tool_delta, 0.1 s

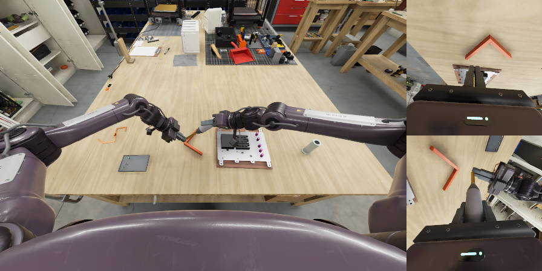R 16 477 394, -75 56 35, -66 -67 -34, 36. L -102 586 385, 55 84 0, -1 0 100, 3. Base. Head 0 55. Camera 706, 0 82 57, 100 0 0

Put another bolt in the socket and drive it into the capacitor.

R501501502500500500464 L494500498500499500497 B500500500
